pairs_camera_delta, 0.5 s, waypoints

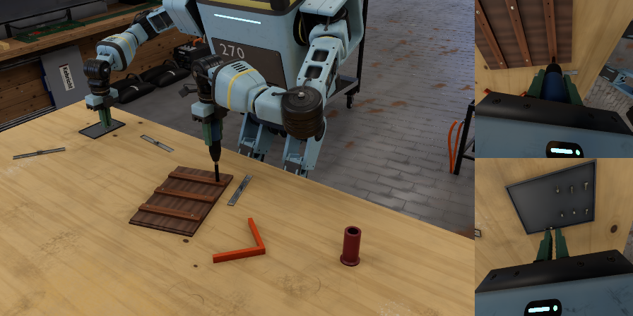R -481 -127 1849, 3 87 49, 62 -40 67, 8. L -68 -57 1450, 4 86 50, 63 -42 66, 35. Base. Camera 836, -3 -87 -50

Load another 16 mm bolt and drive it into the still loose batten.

R: position x=+0 y=+0 z=+0 rotation rx=+0.0 ry=-0.1 rz=-0.1 grip=+1 | L: position x=+1 y=-1 z=+1 rotation rx=-0.2 ry=-0.3 rz=+0.5 grip=-35
